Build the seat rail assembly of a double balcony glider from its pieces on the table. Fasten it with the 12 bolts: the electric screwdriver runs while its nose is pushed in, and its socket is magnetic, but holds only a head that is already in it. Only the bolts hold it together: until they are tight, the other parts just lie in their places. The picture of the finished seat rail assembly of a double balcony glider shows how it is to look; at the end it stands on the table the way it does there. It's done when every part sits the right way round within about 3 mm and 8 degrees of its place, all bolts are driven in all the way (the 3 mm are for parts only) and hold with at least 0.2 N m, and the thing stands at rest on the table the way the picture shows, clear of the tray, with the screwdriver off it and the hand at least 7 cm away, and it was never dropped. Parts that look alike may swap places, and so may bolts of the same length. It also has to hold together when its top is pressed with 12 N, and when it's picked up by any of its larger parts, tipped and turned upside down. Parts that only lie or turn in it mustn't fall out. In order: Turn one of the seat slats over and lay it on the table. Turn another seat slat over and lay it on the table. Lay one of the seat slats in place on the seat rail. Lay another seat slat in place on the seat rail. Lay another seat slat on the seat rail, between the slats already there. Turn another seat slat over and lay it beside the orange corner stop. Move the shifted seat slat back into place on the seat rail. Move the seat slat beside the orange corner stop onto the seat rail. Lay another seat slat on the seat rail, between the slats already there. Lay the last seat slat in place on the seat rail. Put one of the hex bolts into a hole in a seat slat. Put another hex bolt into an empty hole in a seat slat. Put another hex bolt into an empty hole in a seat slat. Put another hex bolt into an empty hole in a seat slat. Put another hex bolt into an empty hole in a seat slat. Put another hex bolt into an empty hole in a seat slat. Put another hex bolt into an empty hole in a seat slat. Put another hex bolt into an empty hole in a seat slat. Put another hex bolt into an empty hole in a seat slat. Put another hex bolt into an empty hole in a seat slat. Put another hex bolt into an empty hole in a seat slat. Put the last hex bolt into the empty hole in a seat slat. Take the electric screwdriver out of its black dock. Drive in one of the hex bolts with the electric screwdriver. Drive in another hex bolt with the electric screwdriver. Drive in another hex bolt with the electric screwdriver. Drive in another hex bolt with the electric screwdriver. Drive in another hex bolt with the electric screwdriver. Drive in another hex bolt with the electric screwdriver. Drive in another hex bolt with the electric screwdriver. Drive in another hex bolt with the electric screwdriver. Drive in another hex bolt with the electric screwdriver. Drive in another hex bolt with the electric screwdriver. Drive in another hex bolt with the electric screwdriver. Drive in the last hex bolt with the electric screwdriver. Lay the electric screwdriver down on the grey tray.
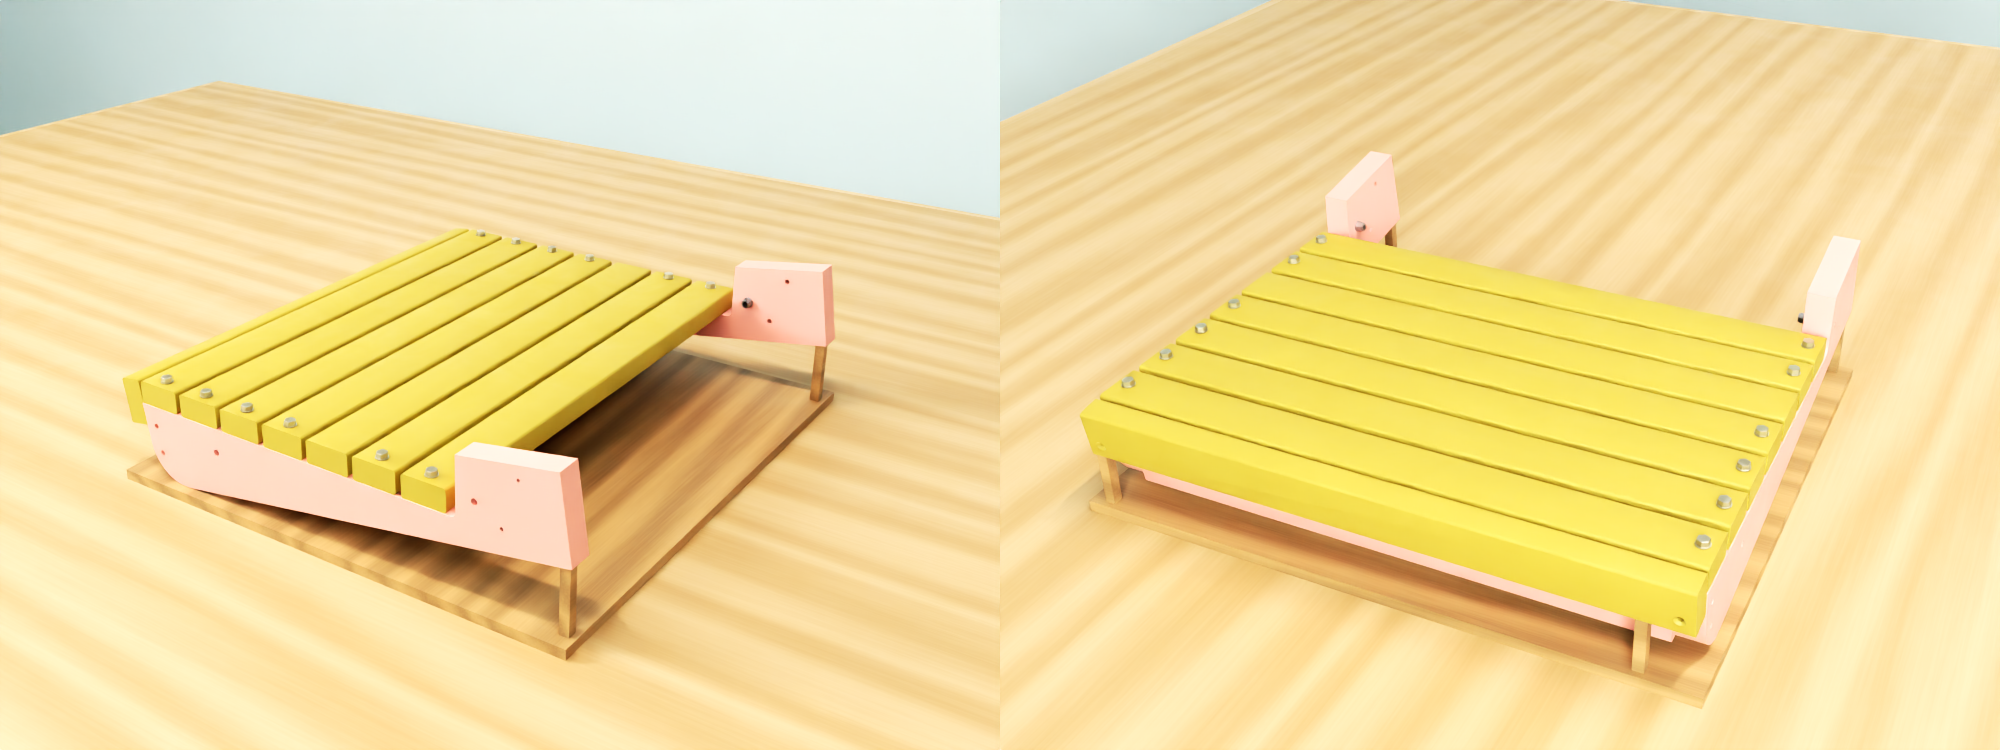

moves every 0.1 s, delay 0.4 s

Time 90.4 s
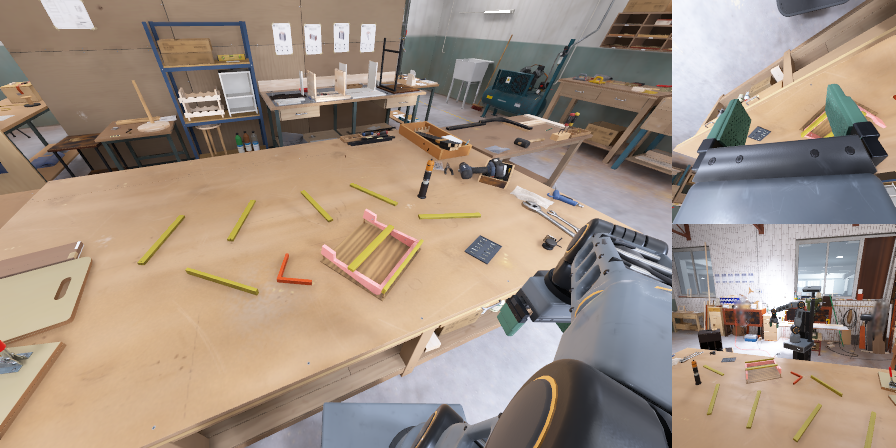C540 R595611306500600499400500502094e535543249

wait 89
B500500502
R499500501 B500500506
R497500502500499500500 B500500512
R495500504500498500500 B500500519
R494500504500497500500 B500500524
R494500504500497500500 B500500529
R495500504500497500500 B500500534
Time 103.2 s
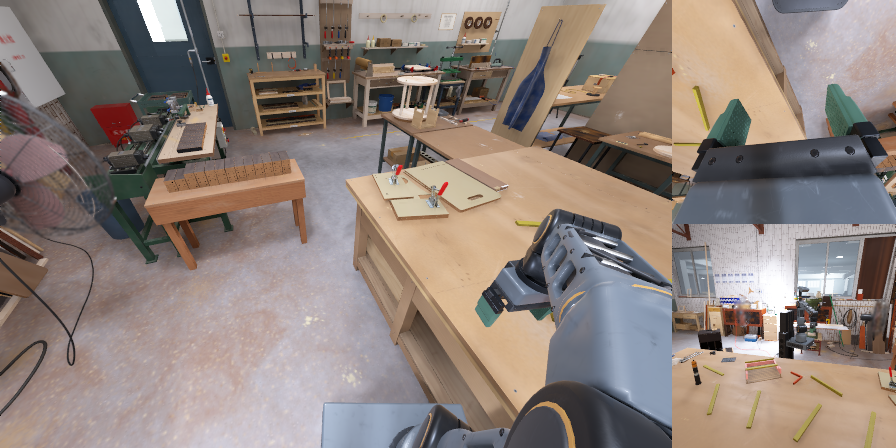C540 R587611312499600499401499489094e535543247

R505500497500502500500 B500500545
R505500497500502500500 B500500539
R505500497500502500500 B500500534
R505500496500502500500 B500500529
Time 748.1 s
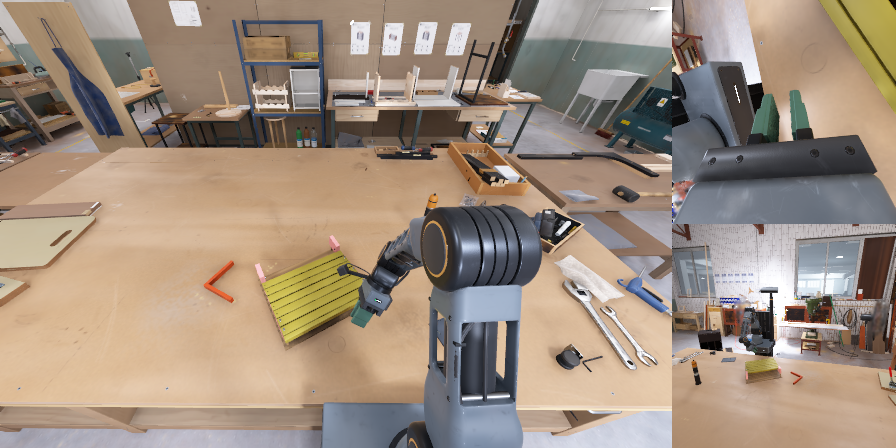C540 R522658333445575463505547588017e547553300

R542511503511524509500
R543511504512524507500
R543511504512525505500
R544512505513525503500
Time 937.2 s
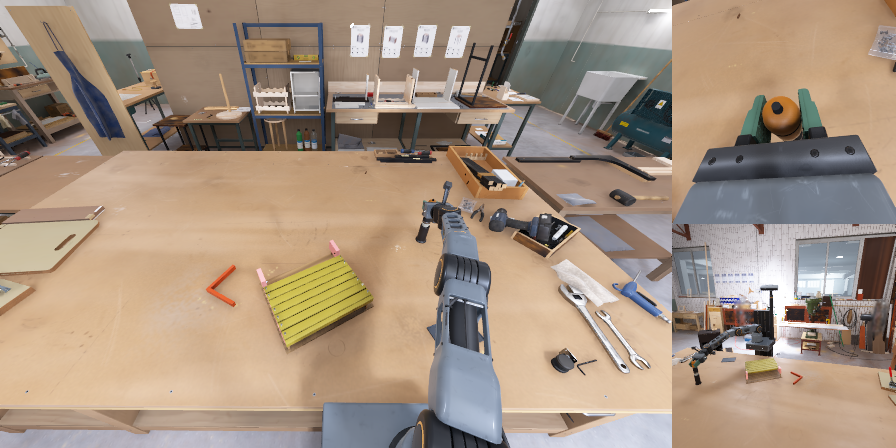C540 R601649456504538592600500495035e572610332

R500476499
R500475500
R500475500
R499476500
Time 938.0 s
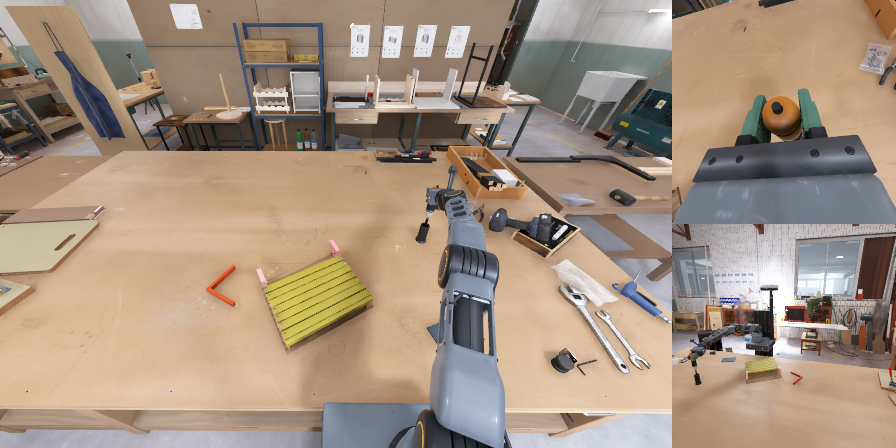C540 R601632456504538593600500495035e571601331

R500496500
hold
hold
hold
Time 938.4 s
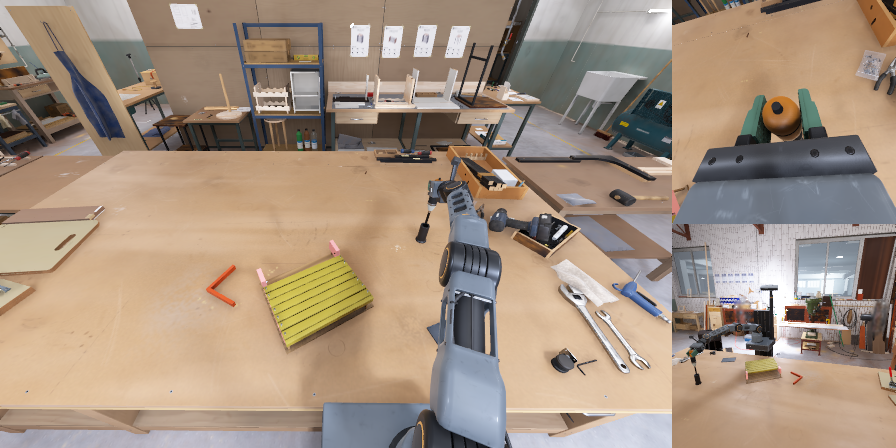C540 R601626456504538593600500495035e571599330

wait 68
R500497498
R500496496
R499494491500499500500
R498495485500498500500
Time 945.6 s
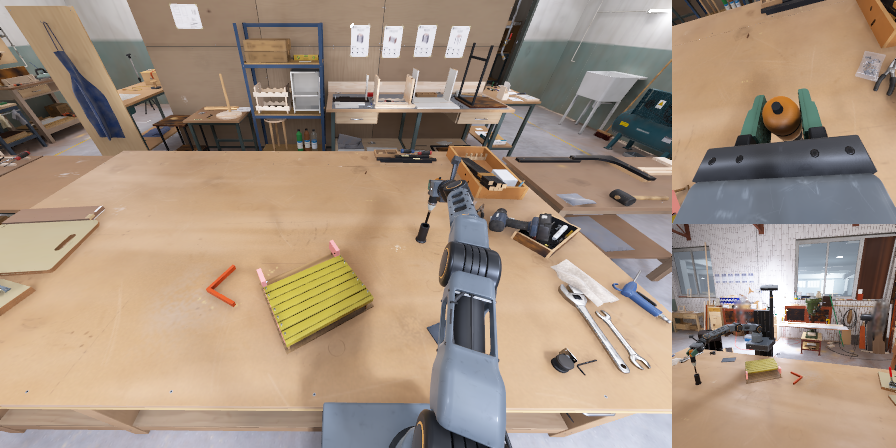C540 R601625456504538593600500495035e571599330

R497495475500497500500
R497498467500496500500
R497501462500496500500
R497504459499495500500
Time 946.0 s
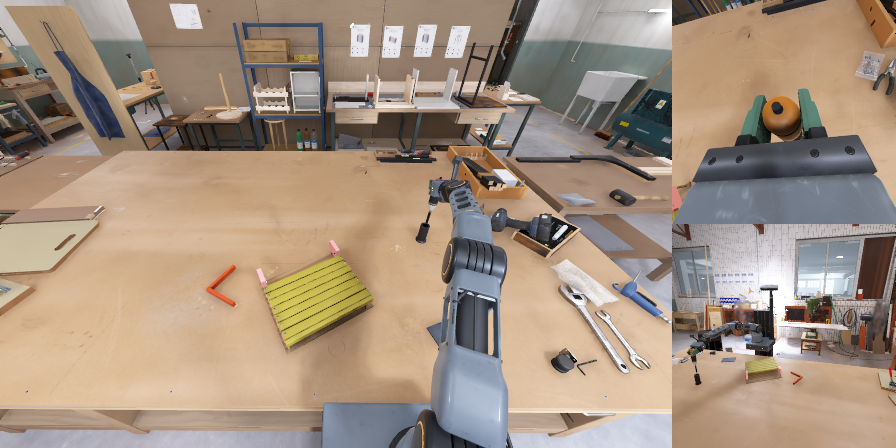C540 R601624452503537593600500497035e571591327

R496506459499495500500
R495507459500495500500
R496508460500495500500
R496508460500494500500
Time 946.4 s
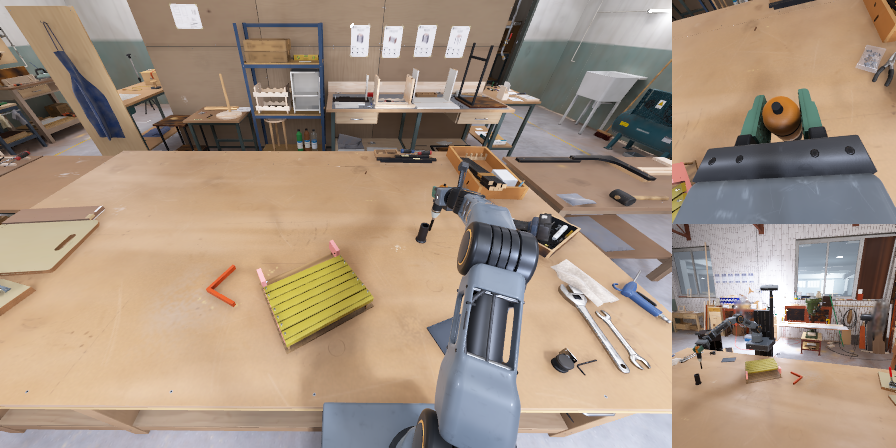C540 R600624439499537593600501501035e570578320

R496509460500494500500
R496509460500495500500
R496510460500495500500
R496510460500495500500
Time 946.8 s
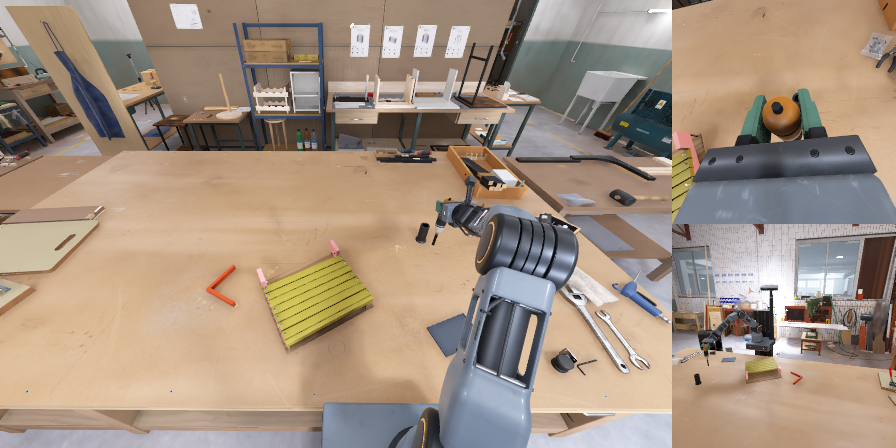C540 R598628419491537592600500509035e570564308

R496510461499495500500
R495510460499495500500
R495510458500494500500
R495510457500494501500
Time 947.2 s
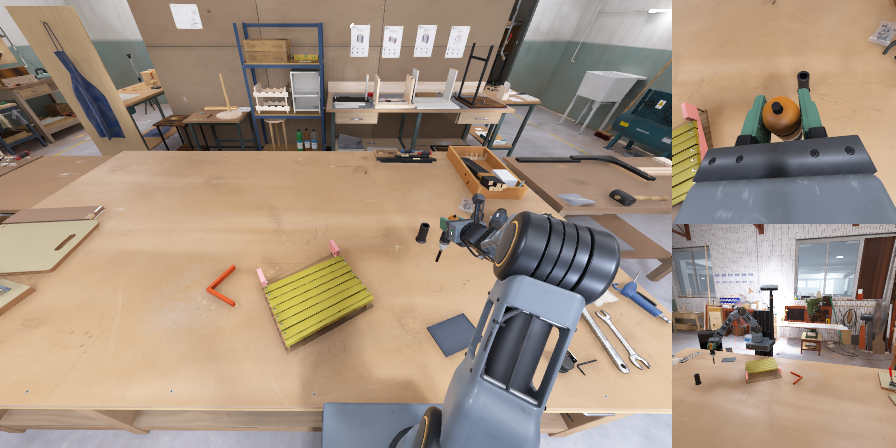C540 R596632402485537592599500516035e571558301

R495511459500495501500
R496512461500495500500
R497513462500495500500
R498512465500496501500
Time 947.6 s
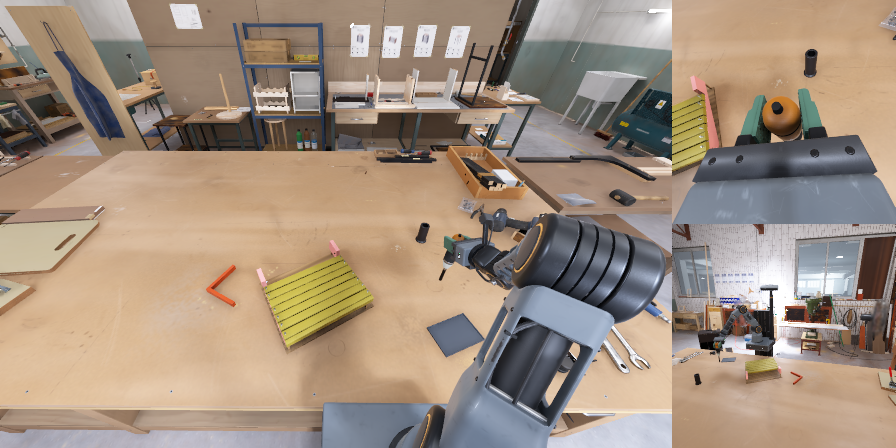C540 R595636386479538590598500522035e571555295

R498513471500497501500
R498514479
R498513487499498500500
R498510494
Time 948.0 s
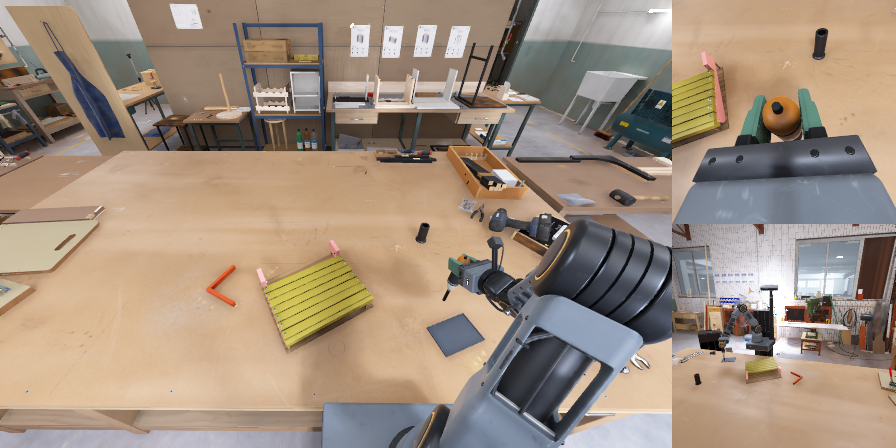C540 R593641367474537589596500528035e574553288

R499507497
R500504499
hold
R500500500
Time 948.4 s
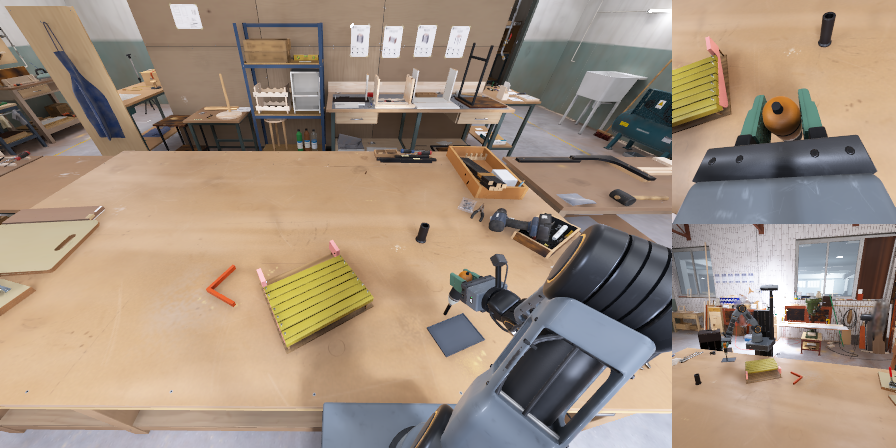C540 R592646361471538588595500531035e576554288

hold
hold
hold
hold
hold
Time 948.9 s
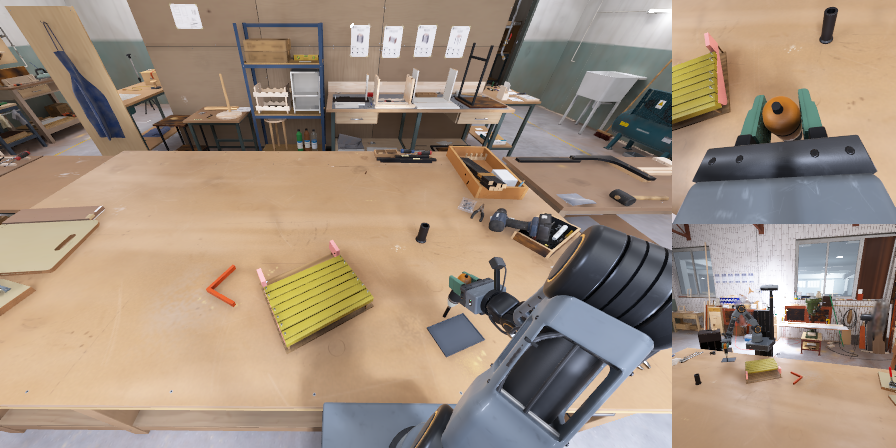C540 R592648360471538588595501531035e577555289

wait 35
R500500500
R500501499
R499503499
R499504499
R499504500
R500503500
R500502500
R500501500
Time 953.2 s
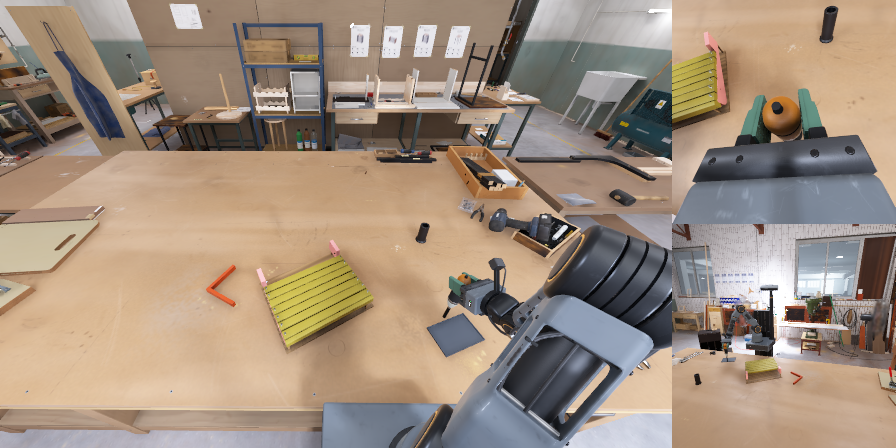C540 R592649360471538588595500531035e578555290

R500501500
R500501500
R500502500
R500502499
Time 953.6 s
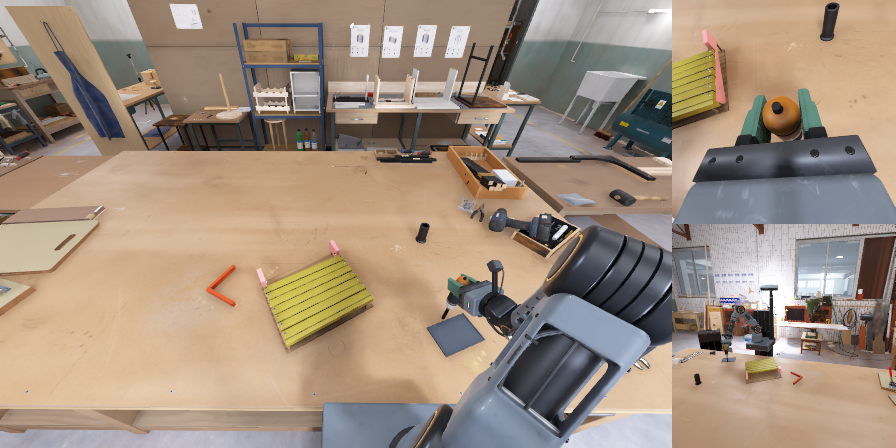C540 R592651360471538588595501531035e579556290

R500499500
R500499500
hold
hold
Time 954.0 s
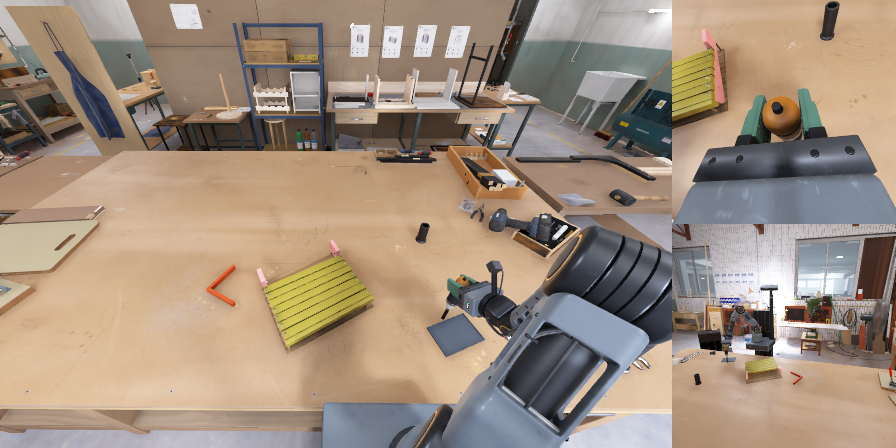C540 R592651361471538588595500531035e579557291

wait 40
R500499499500500500507
hold
hold
hold
hold
hold
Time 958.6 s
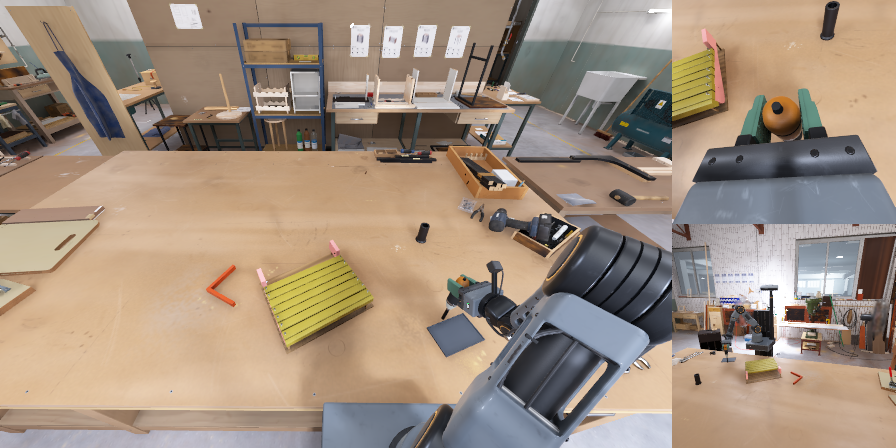C540 R592651360471538588595501531035e579556290

R500500500499501500500
R500500500497501499500
R500500499495500498500
R500500499494500498500
R501501499494500498500
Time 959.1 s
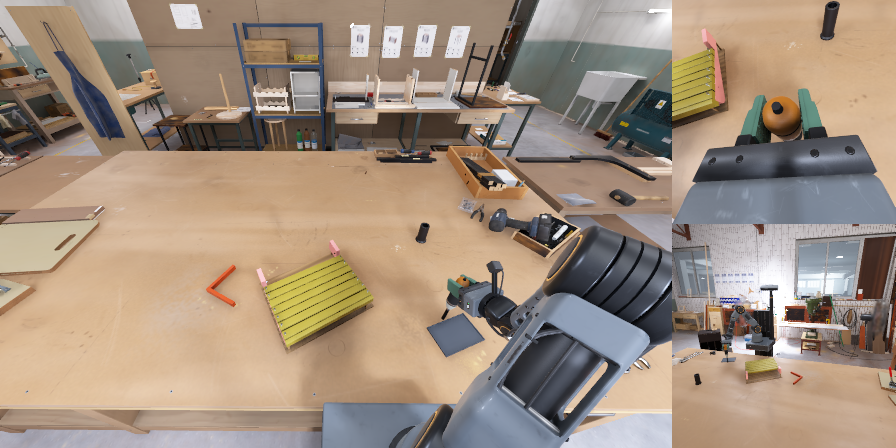C540 R592651360471538588595501531035e579556290

R500501499494500498500
R500502499494500498500
R500501499494500498500
R501501499494500497500
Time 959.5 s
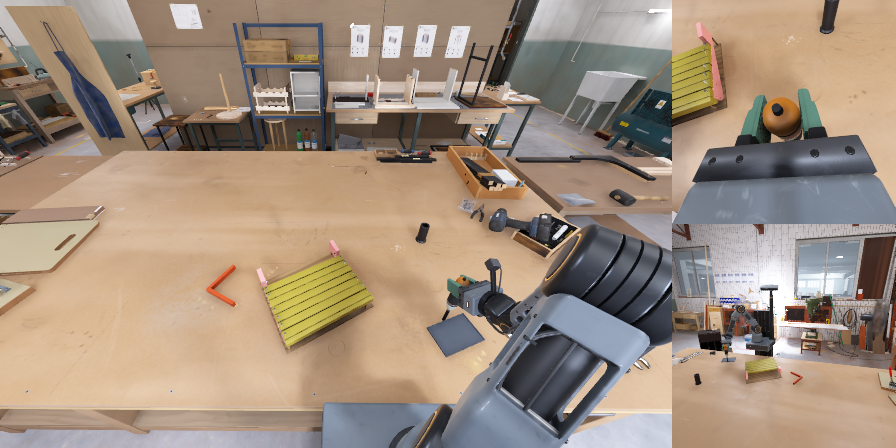C540 R592651360473543586595501530035e577555290

R501501499494500498500
R501501499494500498500
R500501500494500497500
R500501499494500497500
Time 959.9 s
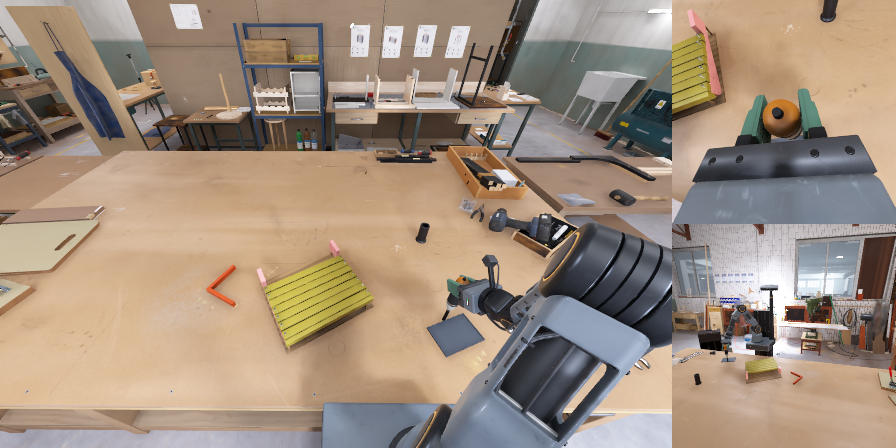C540 R592652360474552582595501530034e575553288

R500501499494500498500
R501501498494500498500
R500501499494500498500
R500501499493500498500
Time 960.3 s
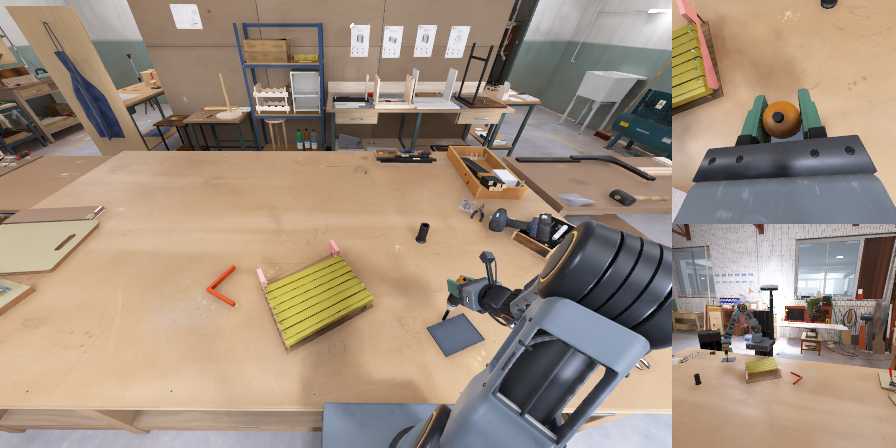C540 R592652360475559577595500530034e573552288

R500501499494500497500
R501501499495500497500
R501500499495500498500
hold
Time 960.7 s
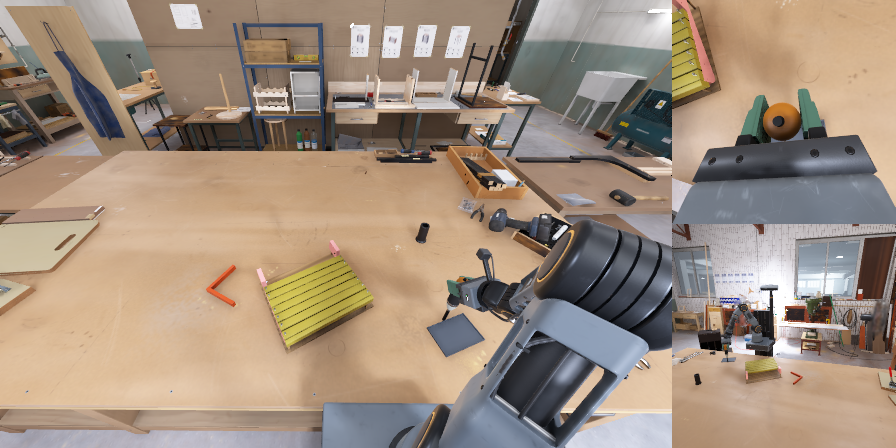C540 R592653360477566572595500530034e571551287

R500499500498500499500
hold
R500500500
R500499499
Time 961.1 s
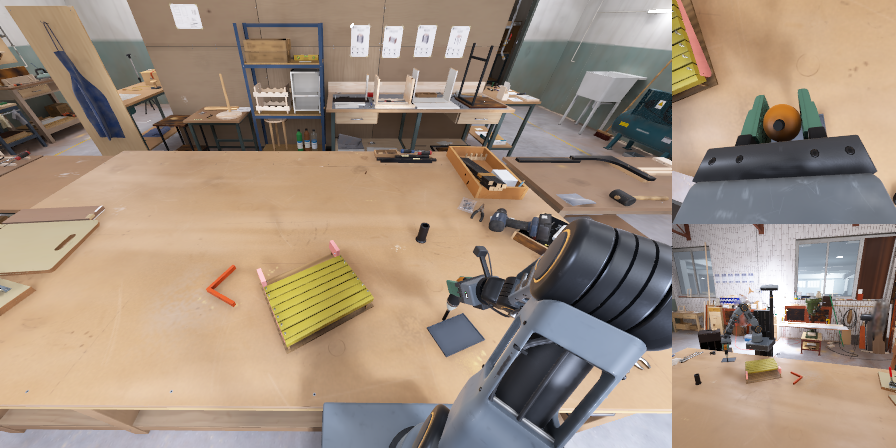C540 R592653359478571567595500530034e570551287

hold
hold
hold
hold
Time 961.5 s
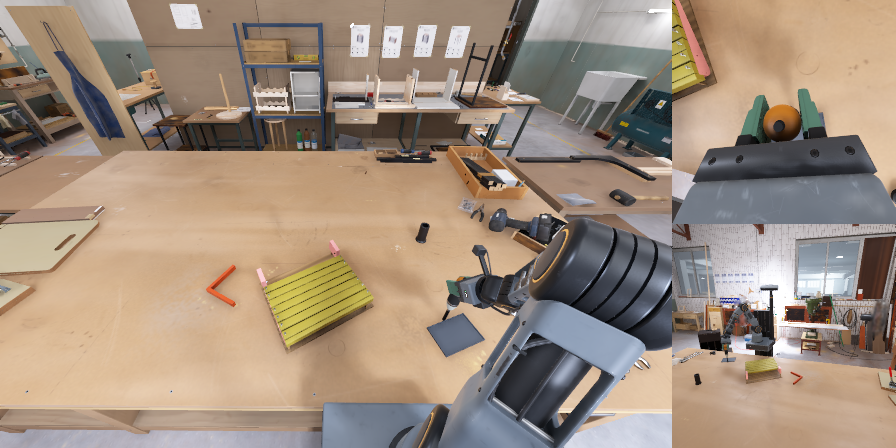C540 R592653359479572566595500530034e569551287

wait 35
R500500499498500499500
R500500499497500499500
R500500499496500499507
R500500498494500498500
R500501498492500497500
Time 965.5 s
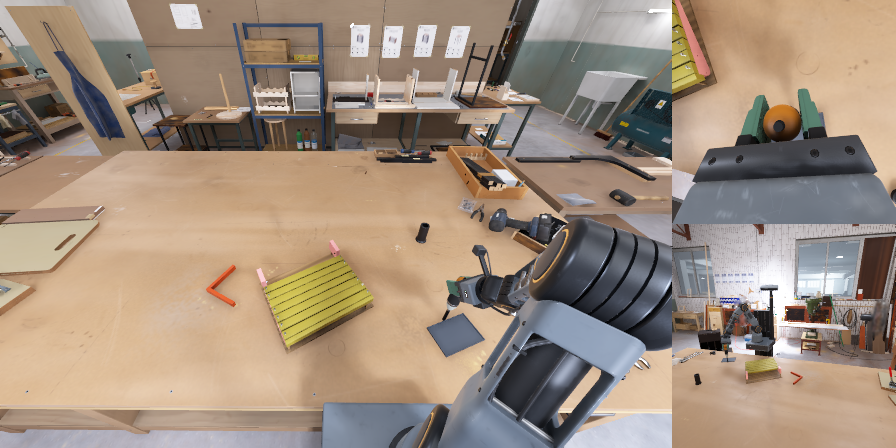C540 R592653359479572566595500530034e569550287

R500501498491500497500
R501501498492500497500
R501501498491500497500
R501501498491500497500
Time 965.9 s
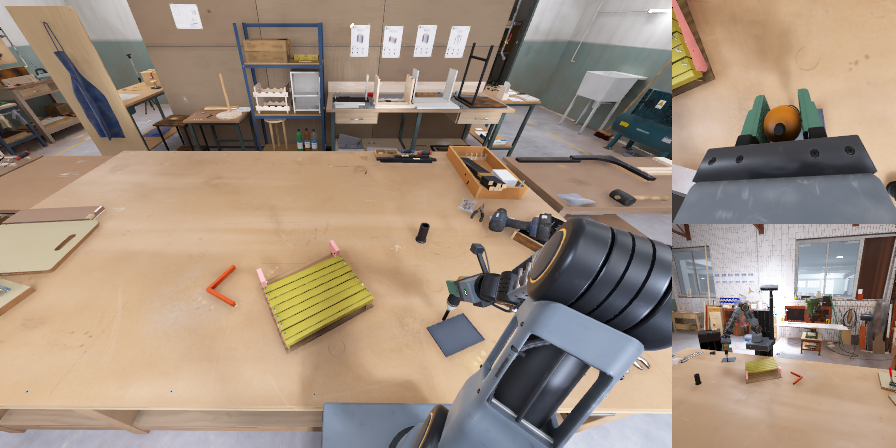C540 R592653359481577560595500530034e568550287

R500500499491500497500
R500500498491500497500
R500500498492500497500
R500500498492500497500
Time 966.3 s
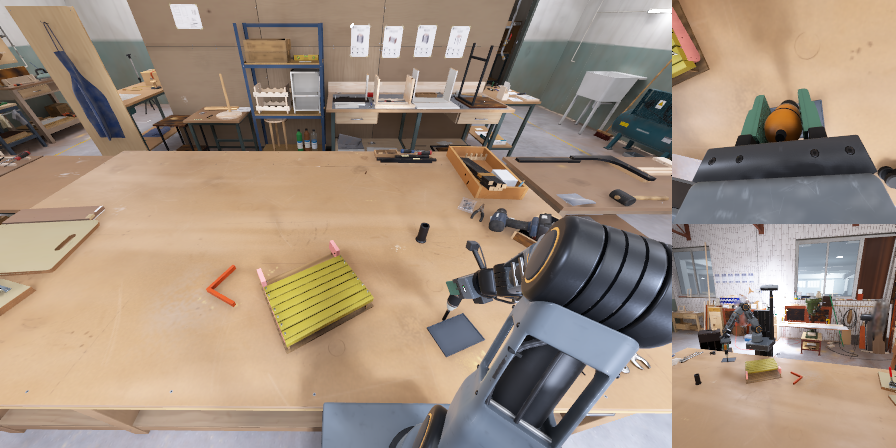C540 R593654359484585551595500530034e567550287

R501501497491500497500
R501502498491500497500
R501501498491500497500
R500500498491500497500
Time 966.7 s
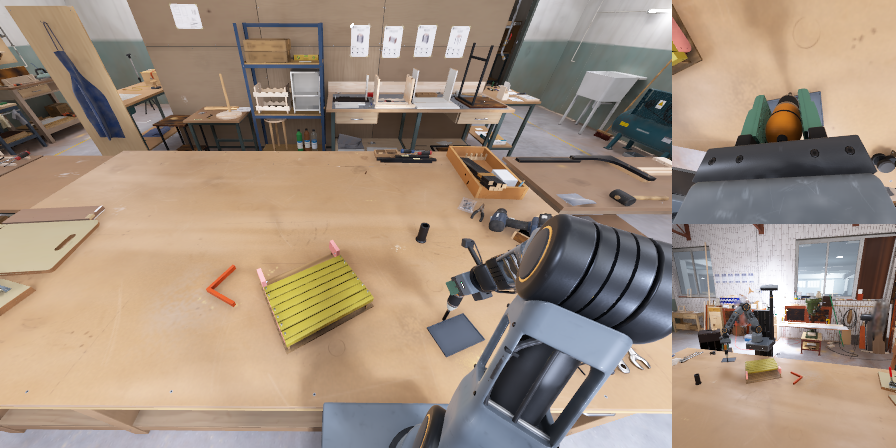C540 R593654358487591541595500530034e565550288

R500500498491500497500
R501500498491500497500
R501500498492499497500
R501500499494500497500
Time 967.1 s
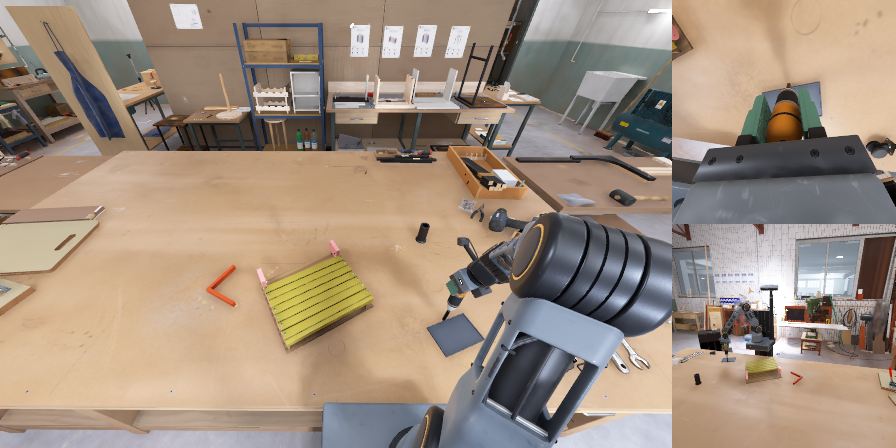C540 R593654358490595531595500530034e565550289

R501499499495500498500
hold
hold
hold
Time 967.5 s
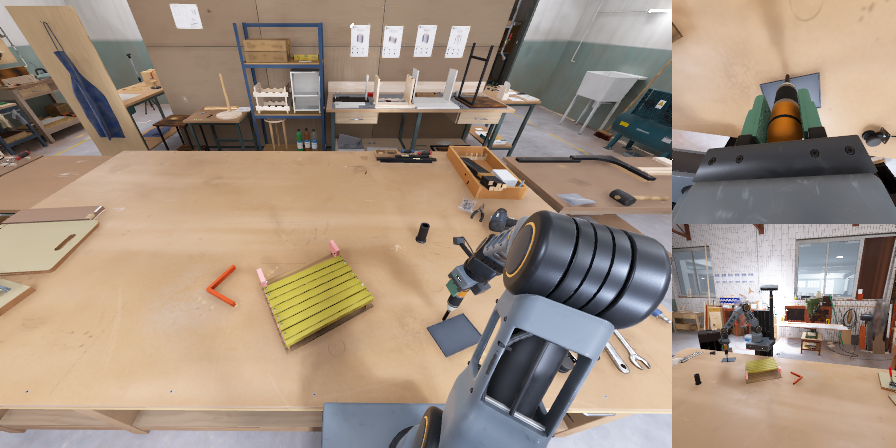C540 R593655357494598519595500530034e564551292

hold
hold
R500499499499500500490
hold
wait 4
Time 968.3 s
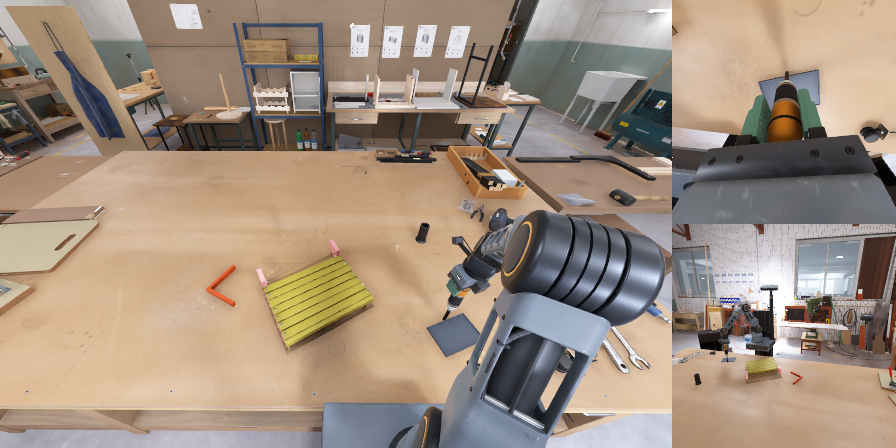C540 R593655357495598517595500531034e564551292

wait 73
R500498500
R499496501
R499492501
R500489501
R500491501
hold
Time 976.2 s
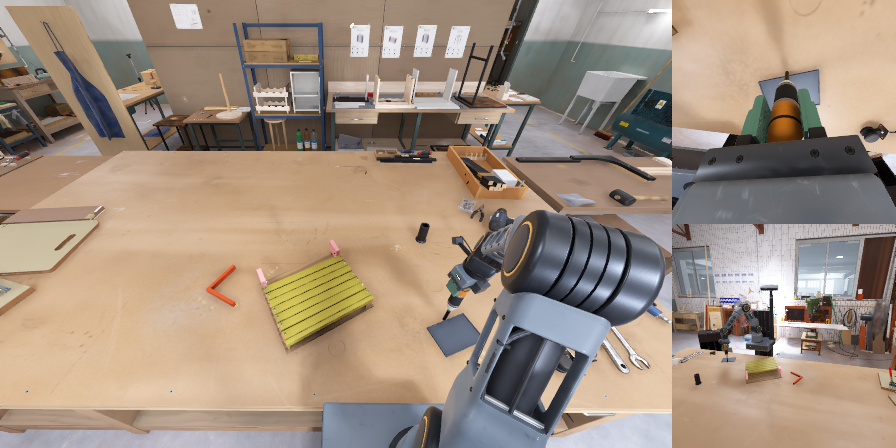C540 R593654357495598517595500531034e564551292

hold
hold
hold
hold
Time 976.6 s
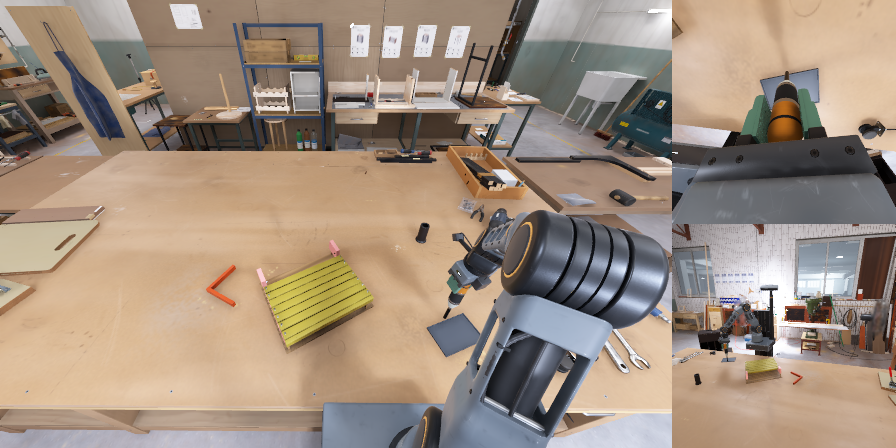C540 R593651357495599516595500531034e563550291

R500496500
R500490500e500491499
R500482500e500482500
R500476500e500475501
R500472499e500472500
R500469499e500469500
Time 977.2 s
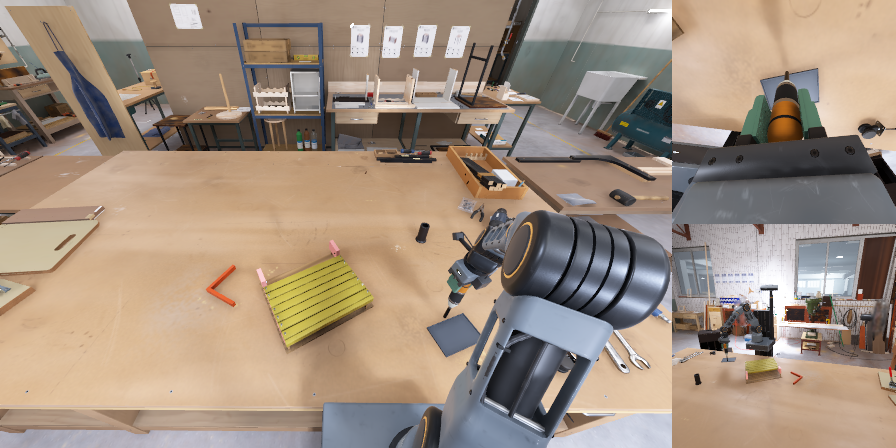C540 R593651358495599516595500531034e563550291

R500470499e501467502
R500473500e502468504
R500478500e503472505
R500485500e503478505
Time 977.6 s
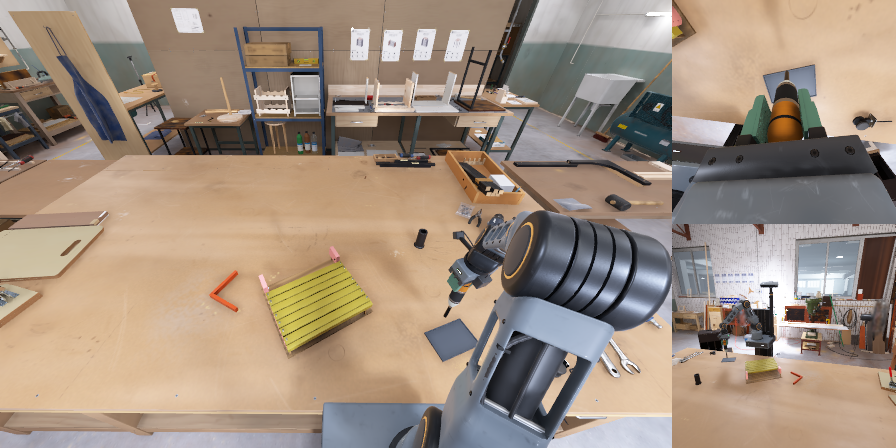C540 R593649357495599516595500531034e563550290

hold
hold
hold
hold
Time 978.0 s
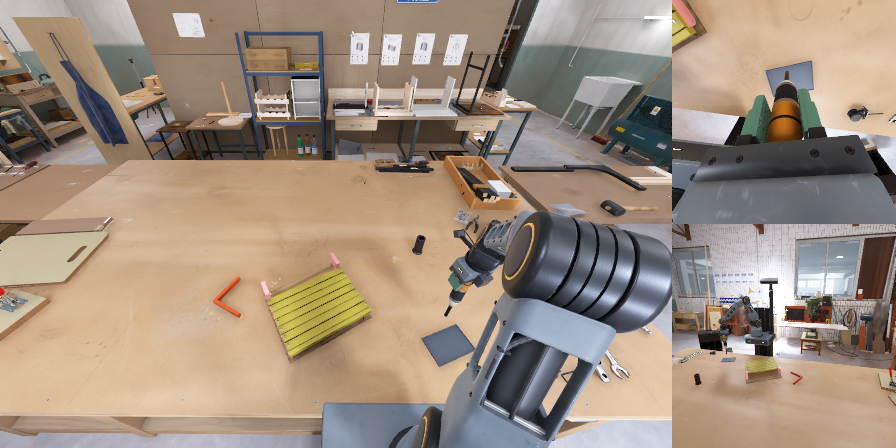C540 R593649358495599516595500531034e563551290

hold
hold
hold
hold
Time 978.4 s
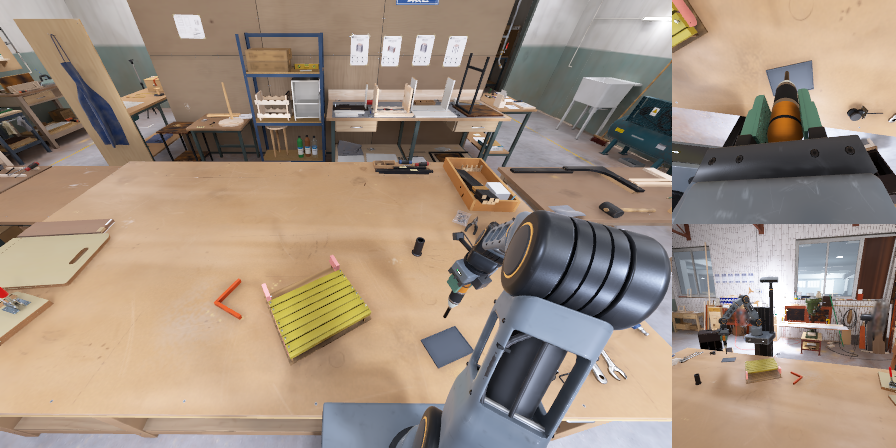C540 R593651358495599516595500531034e563550291

R495498501
R488497502
R476497505500499499500
R465497507500498500500
R458498508500497500500
R456499508500497500500
